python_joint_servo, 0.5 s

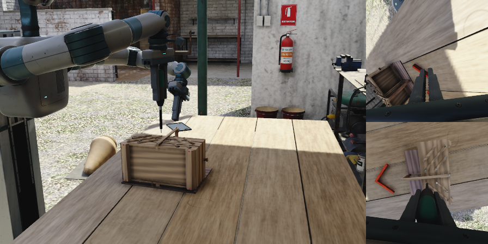R joints 102 21 -84 98 -77 98 -81, 575 -39 1067, 0 0 -100, -34 -94 0, 32. L joints 71 75 -82 101 -59 66 -6, 521 372 878, 0 -62 -78, 35 73 -58, 7. Torso joints 666. Base. Camera 962 -1292 1329, -23 94 -26, 97 23 -2
right.servo_j([1.779, 0.362, -1.463, 1.704, -1.351, 1.718, -1.421])
right.gripper.move(0.032)
left.servo_j([1.248, 1.316, -1.437, 1.761, -1.029, 1.159, -0.106])
left.gripper.move(0.007)
torso.move(0.666)
base.move(0.000, 0.000, 0.000)

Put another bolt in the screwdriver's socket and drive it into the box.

right.servo_j([1.781, 0.363, -1.463, 1.704, -1.350, 1.719, -1.420])
right.gripper.move(0.023)
left.servo_j([1.381, 1.399, -1.573, 1.828, -1.542, 1.340, 0.843])
left.gripper.move(0.009)
